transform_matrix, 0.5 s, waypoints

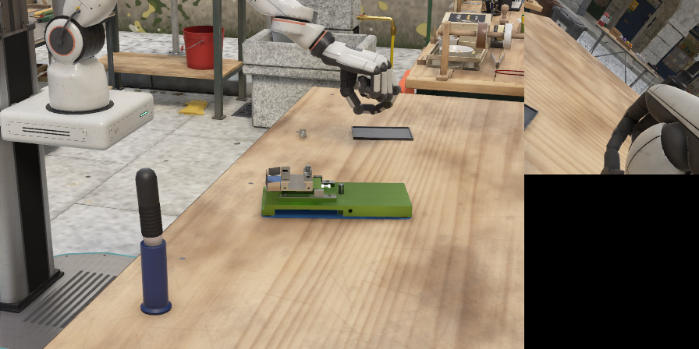R 821 3 861, 26 0 -96, 96 11 26, 0, tips 24 58 154, 27 74 156, 10 64 89, -14 61 80, -31 60 72. Base. Camera 1147 -1914 1415, -28 90 -34, 95 30 0
matrix: -0.106 0.958 0.265 0.821 0.994 0.111 -0.004 0.003 -0.033 0.263 -0.964 0.861; gripper: 0.000; thumb: 0.024 0.058 0.154; index: 0.027 0.074 0.156; middle: 0.010 0.064 0.089; ring: -0.014 0.061 0.080; little: -0.031 0.060 0.072
base: 0.000 0.000 0.000

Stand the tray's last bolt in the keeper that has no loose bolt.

matrix: 0.265 0.926 0.269 0.823 0.963 -0.236 -0.133 -0.088 -0.060 0.294 -0.954 0.868; thumb: 0.025 0.063 0.152; index: 0.027 0.070 0.154; ring: -0.014 0.062 0.079
